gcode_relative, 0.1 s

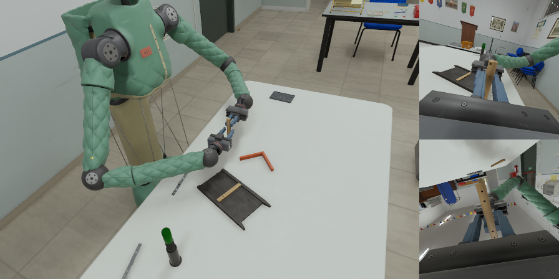R 600 -72 155, 0 100 1, -100 0 0, 36. L 600 -53 188, 1 -100 0, -100 -1 0, 15. Camera 1070 -1028 1011, -40 65 -65, 88 46 -8

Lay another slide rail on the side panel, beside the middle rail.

T1 G91 G1 X0.0 Y0.0 Z0.0 A0.0 B0.0 C0.0 S0.0
T2 G91 G1 X0.0 Y0.0 Z0.0 A0.0 B0.0 C0.0 S0.0
